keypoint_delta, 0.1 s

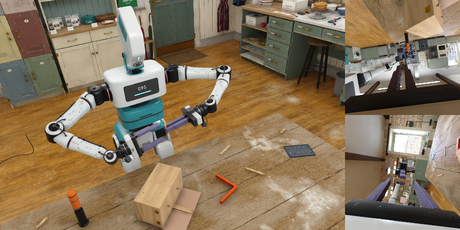R -130 792 1063, 88 -17 44, 15 99 7, 83. L -86 784 1084, -88 17 -44, 45 0 -90, 13. Base. Camera 1854, -4 55 84, 100 8 0

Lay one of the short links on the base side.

R503499502 L500500500494500511506500489
